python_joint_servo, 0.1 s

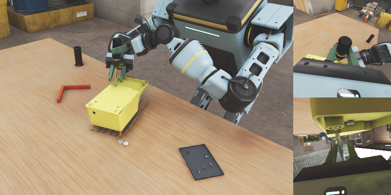R joints 61 48 -35 131 -143 47 20, 538 -132 152, 73 59 -33, -65 76 -8, 32. L joints 100 13 -58 110 -130 56 20, 522 -136 267, 42 -83 -37, -90 -43 -6, 32. Torso joints 333. Base. Camera 1160 668 656, -61 -61 -51, -71 70 0
right.servo_j([1.067, 0.833, -0.615, 2.283, -2.490, 0.823, 0.347])
right.gripper.move(0.032)
left.servo_j([1.740, 0.233, -1.021, 1.912, -2.273, 0.983, 0.356])
left.gripper.move(0.032)
torso.move(0.333)
base.move(0.000, 0.000, 0.000)

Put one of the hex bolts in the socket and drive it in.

right.servo_j([1.068, 0.834, -0.615, 2.283, -2.489, 0.824, 0.347])
left.servo_j([1.735, 0.234, -1.019, 1.912, -2.271, 0.973, 0.355])
left.gripper.move(0.022)
